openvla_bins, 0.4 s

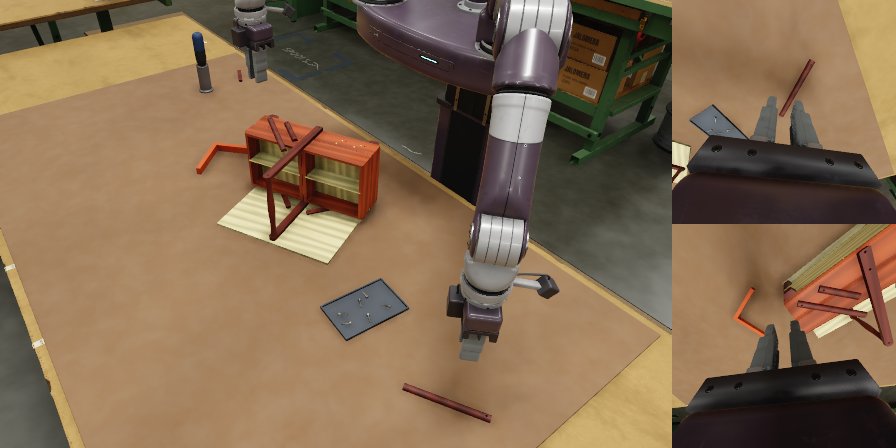R -182 -348 1234, 1 77 64, 61 50 -61, 20. L 208 188 825, 1 75 66, -16 65 -74, 22. Base. Camera 802, 0 -77 -64

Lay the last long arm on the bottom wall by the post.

111 108 135 128 181 174 54 134 177 135 128 163 156 60 128 128 128
